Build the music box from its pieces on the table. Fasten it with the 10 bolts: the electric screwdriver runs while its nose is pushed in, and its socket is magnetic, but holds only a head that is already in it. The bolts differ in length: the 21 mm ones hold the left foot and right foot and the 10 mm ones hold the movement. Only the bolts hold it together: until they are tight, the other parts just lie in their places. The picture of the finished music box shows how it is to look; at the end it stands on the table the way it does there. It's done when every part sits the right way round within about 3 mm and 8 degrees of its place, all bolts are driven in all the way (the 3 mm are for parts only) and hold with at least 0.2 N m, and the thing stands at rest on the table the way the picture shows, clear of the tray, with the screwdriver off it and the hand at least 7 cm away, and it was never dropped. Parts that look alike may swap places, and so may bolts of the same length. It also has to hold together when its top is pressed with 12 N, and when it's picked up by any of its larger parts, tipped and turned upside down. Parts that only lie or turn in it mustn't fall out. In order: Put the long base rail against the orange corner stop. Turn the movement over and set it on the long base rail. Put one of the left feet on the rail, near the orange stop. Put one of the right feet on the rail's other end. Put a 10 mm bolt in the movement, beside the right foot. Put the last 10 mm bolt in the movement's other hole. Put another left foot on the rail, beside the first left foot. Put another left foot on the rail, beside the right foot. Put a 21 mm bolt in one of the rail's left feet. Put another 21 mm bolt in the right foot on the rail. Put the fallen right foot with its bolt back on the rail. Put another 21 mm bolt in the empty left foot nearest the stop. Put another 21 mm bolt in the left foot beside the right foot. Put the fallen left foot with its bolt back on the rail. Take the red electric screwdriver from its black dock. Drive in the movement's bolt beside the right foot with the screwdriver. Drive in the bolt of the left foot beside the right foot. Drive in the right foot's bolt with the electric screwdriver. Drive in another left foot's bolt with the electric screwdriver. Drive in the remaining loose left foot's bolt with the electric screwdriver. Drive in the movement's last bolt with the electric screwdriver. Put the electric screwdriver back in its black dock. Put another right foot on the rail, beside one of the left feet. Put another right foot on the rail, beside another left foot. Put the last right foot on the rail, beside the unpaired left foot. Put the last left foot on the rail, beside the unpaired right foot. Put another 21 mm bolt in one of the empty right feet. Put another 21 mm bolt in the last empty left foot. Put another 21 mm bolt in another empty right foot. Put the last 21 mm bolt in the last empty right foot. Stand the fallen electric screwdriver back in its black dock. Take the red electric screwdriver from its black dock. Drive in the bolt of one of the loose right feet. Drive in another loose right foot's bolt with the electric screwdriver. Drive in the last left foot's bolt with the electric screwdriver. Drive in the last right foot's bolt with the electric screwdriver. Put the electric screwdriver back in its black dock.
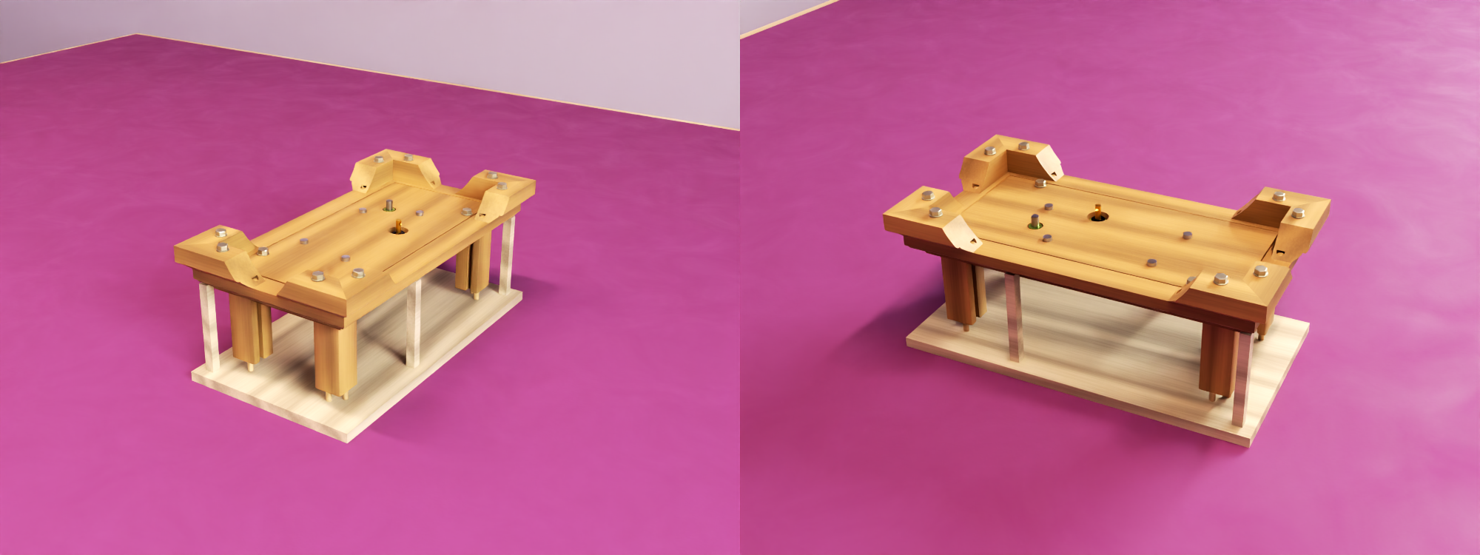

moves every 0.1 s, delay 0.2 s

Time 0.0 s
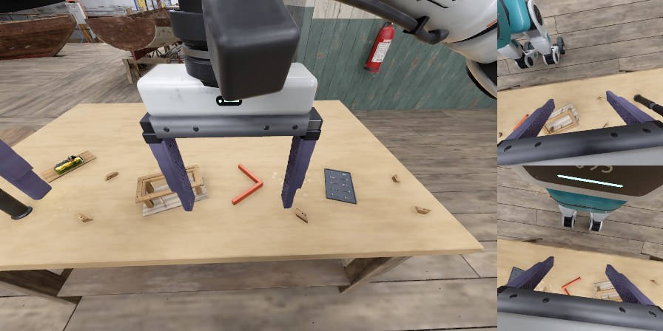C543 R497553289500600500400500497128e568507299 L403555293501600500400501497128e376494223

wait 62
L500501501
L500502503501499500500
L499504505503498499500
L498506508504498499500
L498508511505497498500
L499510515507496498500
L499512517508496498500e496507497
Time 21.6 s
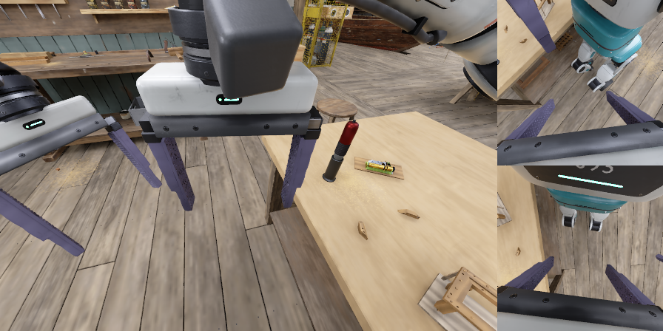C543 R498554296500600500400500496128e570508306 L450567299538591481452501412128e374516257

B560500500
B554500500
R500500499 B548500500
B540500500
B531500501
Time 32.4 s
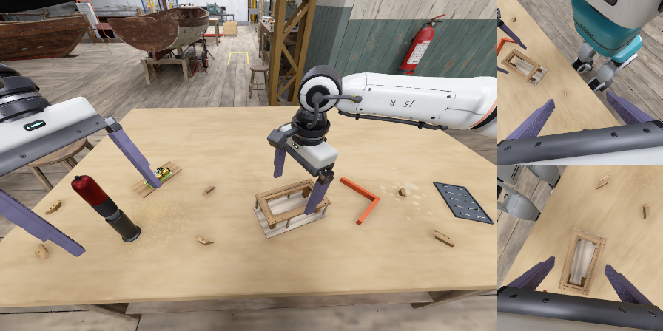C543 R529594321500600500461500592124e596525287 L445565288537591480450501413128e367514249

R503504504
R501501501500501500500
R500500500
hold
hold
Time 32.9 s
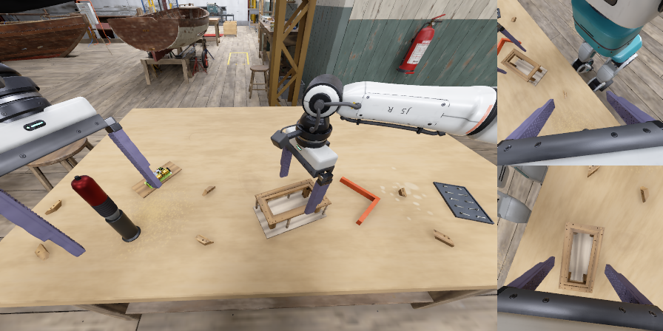C543 R531596323500600500468500595124e596526287 L445565288537591480450501413128e367514249

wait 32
R500501500
R499503500
R499506500500500500494
R499510499
R499514499
R500515500501500500504
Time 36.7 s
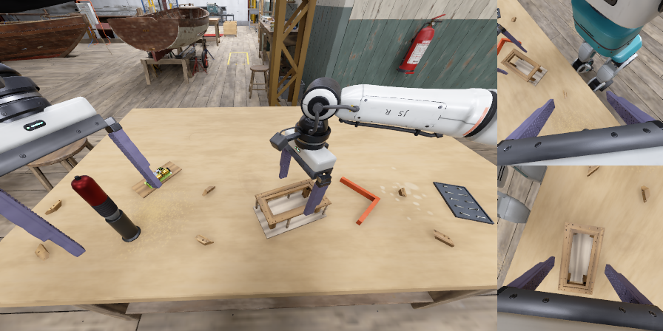C543 R530599323500600499468500595124e596527287 L445565288537591480450501413128e367514249

R500514500
R500511500500500500500
R500509500
R500506500
R500503500
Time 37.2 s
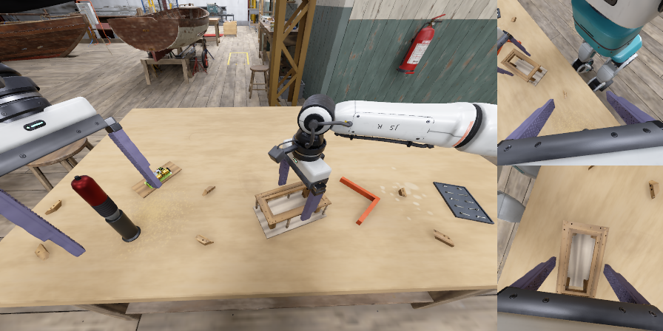C543 R530606323500600500468500595118e596531288 L445565288537591480450501413128e367514249

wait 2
R500500500500500500460
R500500500500500500460
R500500500500500500460
hold
R500500501500500500460
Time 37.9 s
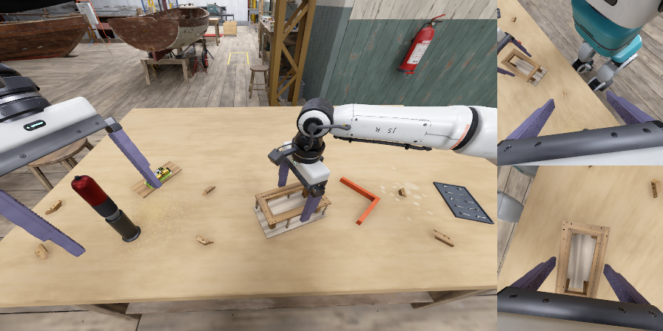C543 R530606323500600500468500595108e596531288 L445565288537591480450501413128e367514249

R500500501500500500490
R500500500500500500490
R500500500500500500490
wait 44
R500499500
R500498500
R500494500
R500489500
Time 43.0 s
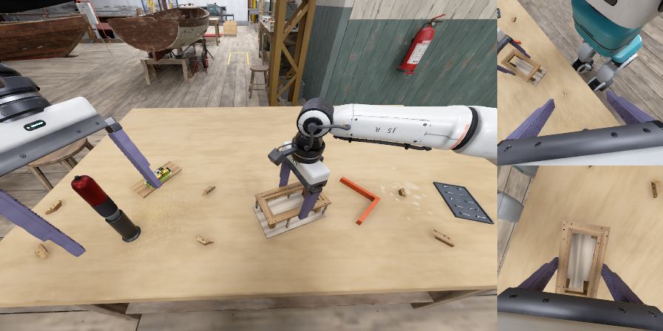C543 R530606323500600500468500595102e596531288 L445565288537591480450501413128e367514249

R500484500
R500480500
R501480500500498500500
R504483500500495500500
R507488499500491500500
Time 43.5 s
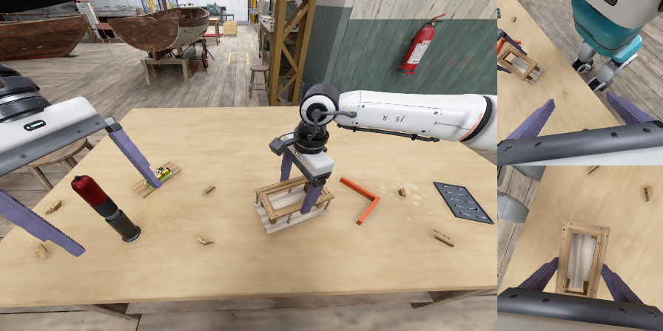C543 R530598323500600500467500594102e596527287 L445565288537591480450501413128e367514249

R509493498500487500500
R512498497500485499500
R514500497500484500500
R513501497500483500500
R513501497500482500500
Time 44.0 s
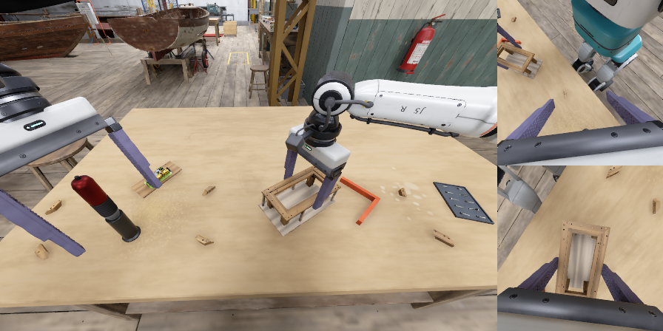C543 R536595322500600500445500583102e601527284 L445565288537591480450501413128e367514249

R513501497500482499500
R513500498500483500500
R513500498499483500500
R514500498499483500500
R514500498500483500500
